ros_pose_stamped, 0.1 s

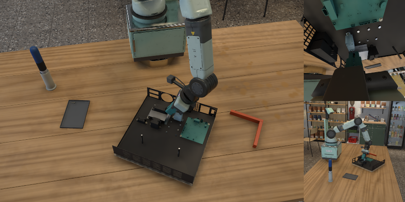R 418 -10 64, -26 -42 -87, 84 -54 1, 6. Camera 1050 -164 892, -64 8 -76, 15 99 -2
pose: {position: {x: 0.4176, y: -0.0098, z: 0.0638}, orientation: {x: 0.848, y: 0.466, z: -0.222, w: 0.125}}
gripper: {position: 0.0060}

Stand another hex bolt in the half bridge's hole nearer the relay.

pose: {position: {x: 0.4176, y: -0.0098, z: 0.0618}, orientation: {x: 0.848, y: 0.466, z: -0.221, w: 0.125}}
gripper: {position: 0.0047}
